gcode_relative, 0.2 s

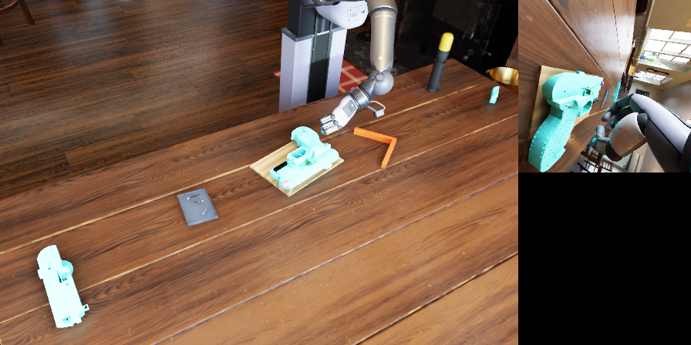R 502 -418 102, -61 -44 -66, 60 -80 -1, 3, tips 15 28 90, 15 51 91, 5 36 62, -8 34 55. Base. Camera 1331 -1115 884, -64 38 -67, 50 86 1

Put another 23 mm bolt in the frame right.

G91 G1 X-2.1 Y16.6 Z4.5 A0.6 B-1.6 C-5.1 S0.0
M100 (thumb) 0.0 6.0 -2.2
M100 (index) 0.3 -4.6 -2.2
M100 (middle) 0.0 0.0 -2.0
M100 (ring) 0.0 0.0 -2.0
